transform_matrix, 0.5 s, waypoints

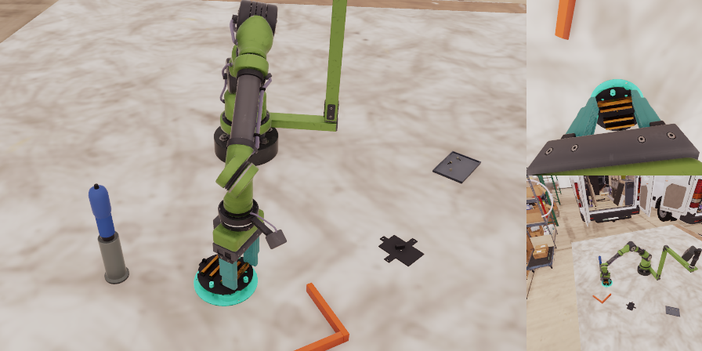R 487 68 52, 0 0 -100, 91 -41 0, 60. Camera 1184 208 787, -80 -11 -59, -13 99 0
matrix: 0.409 0.912 0.000 0.487 0.912 -0.409 -0.005 0.068 -0.004 0.002 -1.000 0.052; gripper: 0.060

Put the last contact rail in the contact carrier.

matrix: 0.411 0.912 -0.004 0.487 0.912 -0.411 -0.006 0.068 -0.007 -0.001 -1.000 0.046; gripper: 0.050
